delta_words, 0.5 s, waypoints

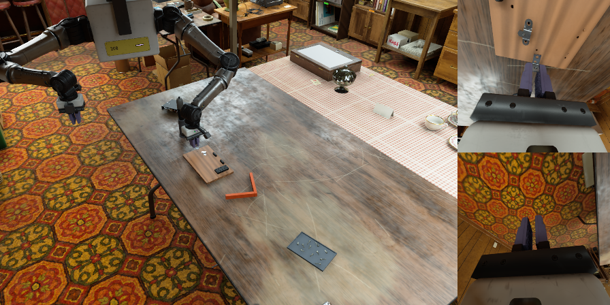R -649 799 1264, 0 100 0, 98 0 19, 10. L -189 1033 1398, 0 100 0, -82 0 -57, 10. Base. Camera 1083, -1 62 79, 100 2 0

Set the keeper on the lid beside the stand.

R right 0 tipaway 0 open 1 L down 13 tipaway 0 close 10 B500500500
